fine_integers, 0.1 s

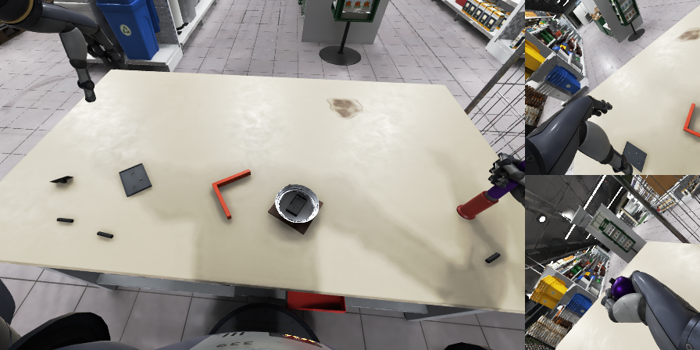R 515 -529 945, 49 87 3, 87 -49 2, 0, tips 35 61 105, 20 37 74, 6 37 73, -9 34 67, -21 32 62. L 513 335 1133, 0 0 -100, -100 0 0, 96, tips 15 12 123, 21 -106 124, 4 -106 125, -13 -107 122, -28 -104 102. Base. Camera 126 6 1359, 60 4 -80, 7 -100 0
51468,-52852,94489,-15505,-9200,-16047,0,3454,6051,10450,1985,3738,7365,553,3701,7300,-944,3411,6666,-2146,3164,6226,51255,33451,113260,22188,-22236,-9,9600,1503,1199,12309,2111,-10565,12424,400,-10619,12530,-1256,-10691,12154,-2815,-10437,10222,0,0,0

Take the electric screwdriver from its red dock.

51174,-53251,94405,-15817,-9174,-15853,0,3514,7492,9525,2092,4571,5497,639,4236,5437,-950,4232,4994,-2168,4199,4784,51129,33393,113344,22197,-22245,-2,9600,1502,1197,12309,2112,-10565,12424,400,-10619,12530,-1256,-10691,12154,-2816,-10436,10223,0,0,0
